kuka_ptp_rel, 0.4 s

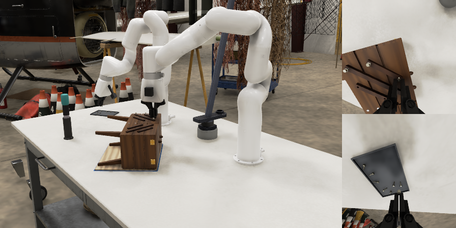R joints -26 -4 -40 157 -8 8 15, 239 -694 82, 15 -28 -95, 95 29 7, 2. L joints 62 -7 -10 132 -1 55 90, 314 1 184, 0 0 -100, -60 80 0, 6. Camera 1191 1366 635, -56 -78 -27, -81 58 -2

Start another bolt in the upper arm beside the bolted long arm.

R: GRIP(0.0)
L: PTP_REL {A1 1.36, A2 1.90, A3 -0.76, A4 -1.92, A5 0.40, A6 0.39, A7 -47.59}
L: GRIP(0.2)
